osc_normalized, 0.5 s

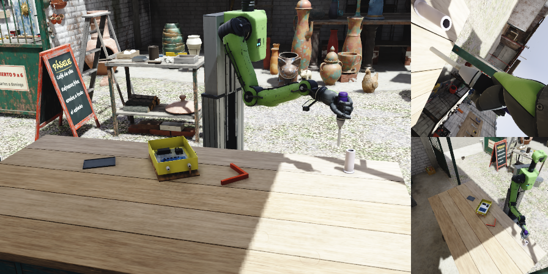R 729 -315 1062, 69 -70 -15, 69 71 -16, 0, tips 36 65 102, 20 36 71, 6 34 70, -9 30 66. Base. Camera 1297 -1850 1590, -60 71 -37, 77 63 -3

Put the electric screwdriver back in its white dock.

[-0.117, -0.215, -0.008, 0.022, 0.020, -0.076, 1.00, 0.000, 0.000, 0.000, 0.000, 0.000, 0.000, 0.000, 0.000, 0.000, 0.000, 0.000, 0.000, 0.000, 0.000, 0.324]
